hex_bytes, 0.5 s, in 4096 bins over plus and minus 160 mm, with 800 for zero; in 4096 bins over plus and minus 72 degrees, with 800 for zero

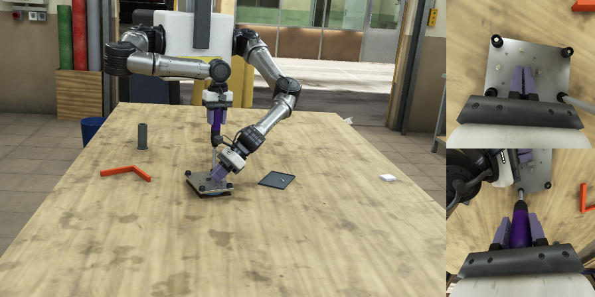R 1 412 1589, 1 100 -3, -94 0 -35, 32. L 11 581 1492, -65 72 -24, -35 0 94, 2. Base. Camera 633, 2 31 95, 100 -6 0

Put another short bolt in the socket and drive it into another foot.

807808814800800800FFF7EB7FE820800800800FFF800800800
